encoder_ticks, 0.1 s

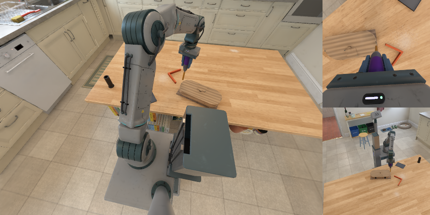R joints 91 33 -27 79 15 71 -5, -119 -543 218, 0 0 -100, 91 -41 0, 34. Torso joints 431. Base. Head -80 58. Camera -65 82 667, 9 -52 -85, -99 -17 0
3085,2424,1745,2949,2219,2855,1995,34,431,0,0,2048,1137,2709

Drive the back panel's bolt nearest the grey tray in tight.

3070,2427,1724,2972,2233,2837,2079,24,431,0,0,2048,1138,2709
